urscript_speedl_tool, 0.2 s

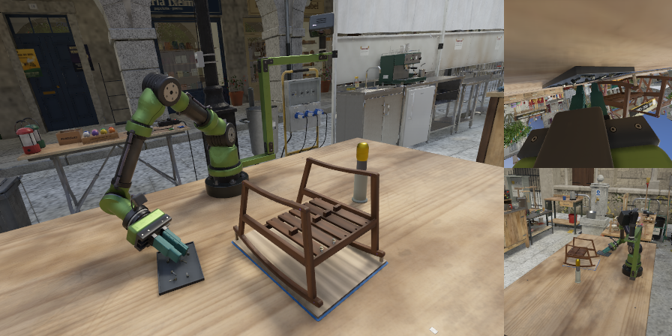R -210 386 506, 77 50 -39, 45 0 89, 14. Camera 416, -3 35 94, 100 9 0

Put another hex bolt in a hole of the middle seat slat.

speedl(in_tool([0.015, 0.000, 0.009, 0.00, 0.00, 0.00]), a=5)
rq_move(217)
